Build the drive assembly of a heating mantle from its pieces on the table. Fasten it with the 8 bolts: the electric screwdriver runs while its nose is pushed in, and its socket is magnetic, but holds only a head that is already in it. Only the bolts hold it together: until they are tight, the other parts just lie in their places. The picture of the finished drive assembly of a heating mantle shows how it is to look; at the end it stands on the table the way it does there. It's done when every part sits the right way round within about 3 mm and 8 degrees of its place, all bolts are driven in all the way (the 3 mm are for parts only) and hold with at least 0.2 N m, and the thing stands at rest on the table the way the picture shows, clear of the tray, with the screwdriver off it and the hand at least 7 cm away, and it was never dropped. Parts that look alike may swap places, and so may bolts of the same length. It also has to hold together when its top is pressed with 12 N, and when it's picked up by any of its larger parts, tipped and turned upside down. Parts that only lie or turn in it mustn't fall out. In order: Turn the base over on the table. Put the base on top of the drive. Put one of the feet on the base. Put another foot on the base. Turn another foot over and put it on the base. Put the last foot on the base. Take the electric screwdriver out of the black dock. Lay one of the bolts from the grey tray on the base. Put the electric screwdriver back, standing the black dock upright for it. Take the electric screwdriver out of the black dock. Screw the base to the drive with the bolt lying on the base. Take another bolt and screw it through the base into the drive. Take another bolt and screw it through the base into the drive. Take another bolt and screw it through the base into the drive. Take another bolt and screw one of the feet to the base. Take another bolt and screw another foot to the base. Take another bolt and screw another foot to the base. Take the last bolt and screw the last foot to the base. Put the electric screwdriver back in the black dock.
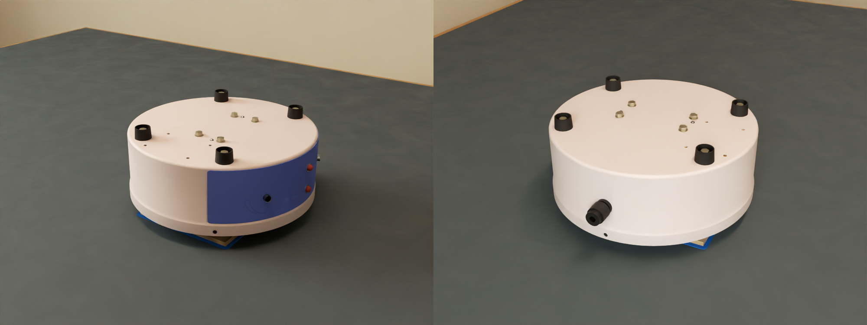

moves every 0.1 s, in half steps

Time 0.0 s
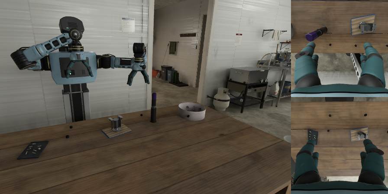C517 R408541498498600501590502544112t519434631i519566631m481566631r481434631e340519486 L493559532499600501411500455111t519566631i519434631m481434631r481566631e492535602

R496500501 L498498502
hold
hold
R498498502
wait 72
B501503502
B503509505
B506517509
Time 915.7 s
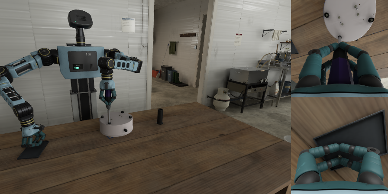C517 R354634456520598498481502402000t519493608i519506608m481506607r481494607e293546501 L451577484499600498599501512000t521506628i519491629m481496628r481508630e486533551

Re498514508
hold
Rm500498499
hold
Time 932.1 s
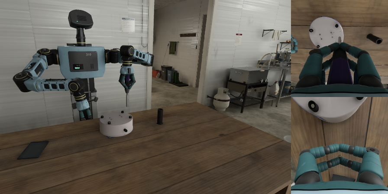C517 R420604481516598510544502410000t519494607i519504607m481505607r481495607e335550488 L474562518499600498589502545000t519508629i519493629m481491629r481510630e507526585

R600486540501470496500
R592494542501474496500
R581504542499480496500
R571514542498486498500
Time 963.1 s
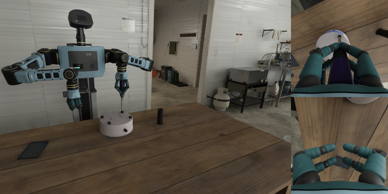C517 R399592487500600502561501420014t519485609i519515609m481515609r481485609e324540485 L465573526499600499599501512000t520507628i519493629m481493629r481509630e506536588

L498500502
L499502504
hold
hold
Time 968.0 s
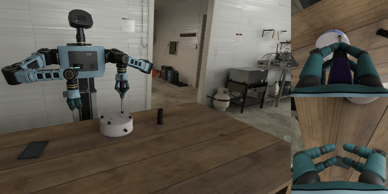C517 R399592487500600502561501420014t519485609i519515609m481515609r481485609e324540485 L465575527499600498599501512000t520507628i519493629m481494629r481509630e505540589

hold
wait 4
Le493522495
hold
hold
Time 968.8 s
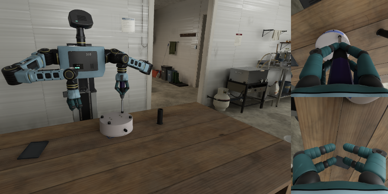C517 R399592487500600502561501420014t519485609i519515609m481515609r481485609e324540485 L465575527499600498599502512000t520507628i519493629m481494629r481509630e504542588

hold
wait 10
L500500502
L500502502
hold
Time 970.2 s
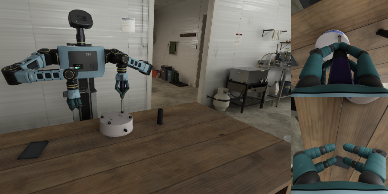C517 R399592487500600502561501420014t519485609i519515609m481515609r481485609e324540485 L465575527499600498599502513000t520507628i519493629m481494629r481509630e504543588

L498504502
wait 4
L500502502
L500504502
hold
hold
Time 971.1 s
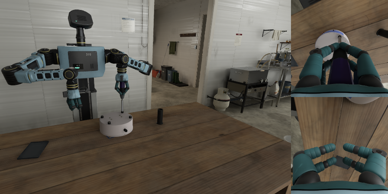C517 R399592487500600502561501420014t519485609i519515609m481515609r481485609e324540485 L465575527499600498599501513000t520507628i519493629m481494629r481509630e504543588

L500506502
hold
hold
hold
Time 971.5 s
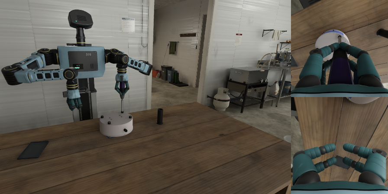C517 R399592487500600502561501420014t519485609i519515609m481515609r481485609e324540485 L465575527499600498599502513000t520506628i519493629m481494629r481509630e504543589

hold
hold
L498506502
hold
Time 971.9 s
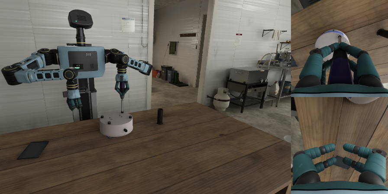C517 R399592487500600502561501420014t519485609i519515609m481515609r481485609e324540485 L465576527499600498599502513000t520506628i519493629m481494629r481509630e504543589

hold
L500504502
hold
L500504502
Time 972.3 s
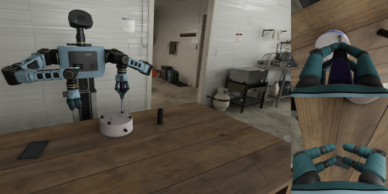C517 R399592487500600502561501420014t519485609i519515609m481515609r481485609e324540485 L465576527499600498599501513000t520506628i519493629m481494629r481509630e504543589

L500506502
hold
hold
hold
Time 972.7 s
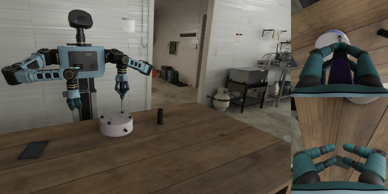C517 R399592487500600502561501420014t519485609i519515609m481515609r481485609e324540485 L465576527499600498599501513000t520506628i519493629m481494629r481509630e504543589

hold
L500506502
hold
hold
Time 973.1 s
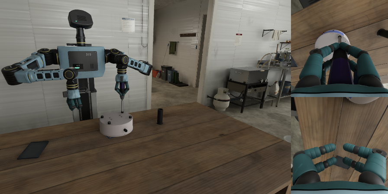C517 R399592487500600502561501420014t519485609i519515609m481515609r481485609e324540485 L465576527499600498599502513000t520506628i519493629m481494629r481509630e504543589

hold
hold
hold
L500506502
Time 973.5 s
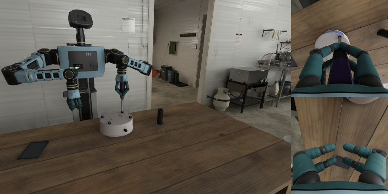C517 R399592487500600502561501420014t519485609i519515609m481515609r481485609e324540485 L465576527499600498599502513000t520506628i519493629m481494629r481509630e504543589

hold
hold
hold
hold
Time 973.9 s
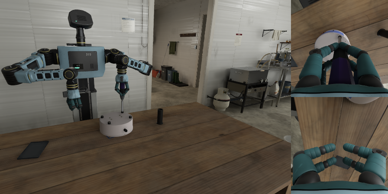C517 R399592487500600502561501420014t519485609i519515609m481515609r481485609e324540485 L465577527499600498599502513000t521505628i519492629m481496628r481510630e504543589

L500506502
hold
Li500522488
hold
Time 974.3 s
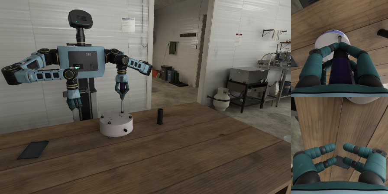C517 R399592487500600502561501420014t519485609i519515609m481515609r481485609e324540485 L465577527499600498599502513000t521505628i519493629m481496628r481509630e504544589

Li500523487
hold
L500506502
hold
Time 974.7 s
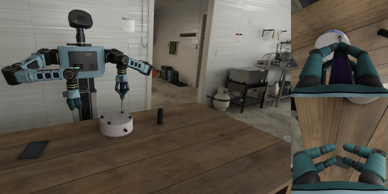C517 R399592487500600502561501420014t519485609i519515609m481515609r481485609e324540485 L465577527499600498599502513000t521505628i519493629m481496628r481509630e504544589

hold
hold
hold
L500506502
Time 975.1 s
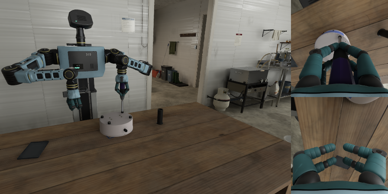C517 R399592487500600502561501420014t519485609i519515609m481515609r481485609e324540485 L465577527499600498599502513000t521505628i519493629m481496628r481509630e504544589

hold
hold
hold
hold
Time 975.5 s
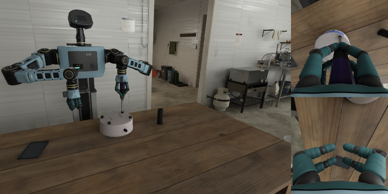C517 R399592487500600502561501420014t519485609i519515609m481515609r481485609e324540485 L465577527499600498599502513000t521505628i519493629m481496628r481509630e504544589

hold
hold
hold
hold
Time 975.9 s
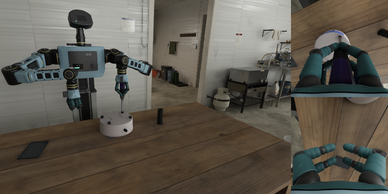C517 R399592487500600502561501420014t519485609i519515609m481515609r481485609e324540485 L465577527499600498599502513000t521505628i519493629m481496628r481509630e504544589

hold
hold
hold
hold
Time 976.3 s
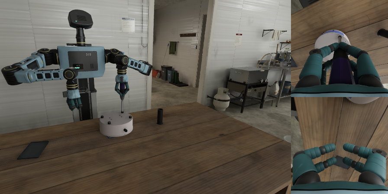C517 R399592487500600502561501420014t519485609i519515609m481515609r481485609e324540485 L465577527499600498599502513000t521505628i519493629m481496628r481509630e504544589

hold
hold
hold
hold
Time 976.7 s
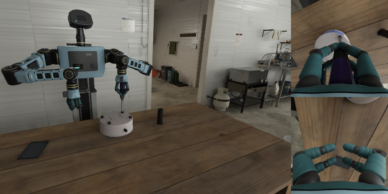C517 R399592487500600502561501420014t519485609i519515609m481515609r481485609e324540485 L465577527499600498599502513000t521505628i519493629m481496628r481509630e504544589

hold
hold
hold
hold
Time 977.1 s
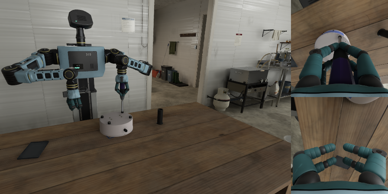C517 R399592487500600502561501420014t519485609i519515609m481515609r481485609e324540485 L465577527499600498599502513000t521505628i519493629m481496628r481509630e504544589

hold
hold
hold
hold
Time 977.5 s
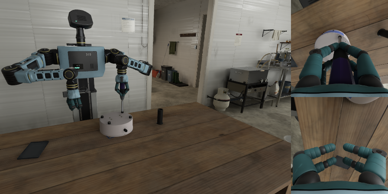C517 R399592487500600502561501420014t519485609i519515609m481515609r481485609e324540485 L465577527499600498599502513000t521505628i519493629m481496628r481509630e504544589

hold
hold
hold
hold
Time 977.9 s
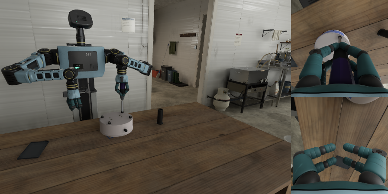C517 R399592487500600502561501420014t519485609i519515609m481515609r481485609e324540485 L465577527499600498599502513000t521505628i519493629m481496628r481509630e504544589

hold
hold
hold
hold
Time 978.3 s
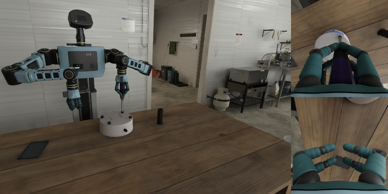C517 R399592487500600502561501420014t519485609i519515609m481515609r481485609e324540485 L465577527499600498599502513000t521505628i519493629m481496628r481509630e504544589

hold
hold
hold
hold
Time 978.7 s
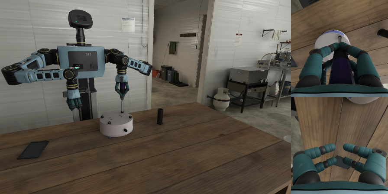C517 R399592487500600502561501420014t519485609i519515609m481515609r481485609e324540485 L465577527499600498599502513000t521505628i519493629m481496628r481509630e504544589

hold
hold
hold
hold
